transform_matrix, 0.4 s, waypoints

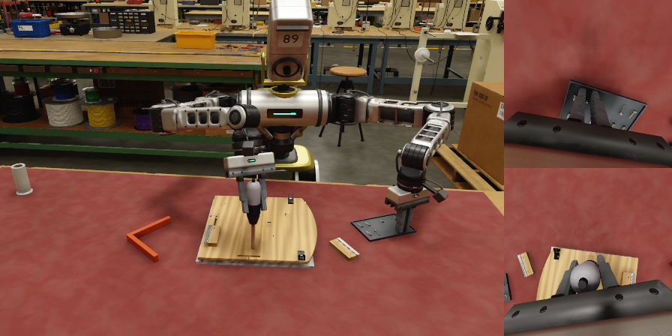R 584 -112 147, 42 11 -90, 26 -96 0, 33. L 473 295 17, 0 0 -100, 40 -92 0, 10. Base. Camera 1408 -137 628, -91 2 -42, 2 100 0
right matrix: 0.869 0.262 0.420 0.584 0.237 -0.965 0.112 -0.112 0.435 0.002 -0.900 0.147; gripper: 0.033
left matrix: 0.919 0.395 0.002 0.473 0.395 -0.919 0.000 0.295 0.001 0.001 -1.000 0.017; gripper: 0.010
base: 0.000 0.000 0.000

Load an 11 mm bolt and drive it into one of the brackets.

right matrix: 0.872 0.262 0.413 0.585 0.237 -0.965 0.112 -0.112 0.428 0.000 -0.904 0.140; gripper: 0.023
left matrix: 0.920 0.392 0.002 0.473 0.392 -0.920 -0.001 0.295 0.001 0.001 -1.000 0.014; gripper: 0.007
